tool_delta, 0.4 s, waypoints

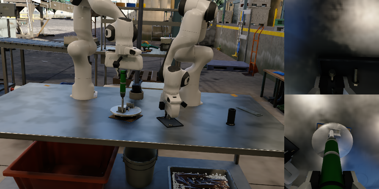R -87 293 1435, -1 100 -1, -94 -1 33, 30. L 165 532 1496, -5 99 13, 28 14 -95, 10. Camera 1309, 1 27 96, 100 -4 0

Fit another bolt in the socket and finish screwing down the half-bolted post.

R500500499500500500470 L499500501500500500490
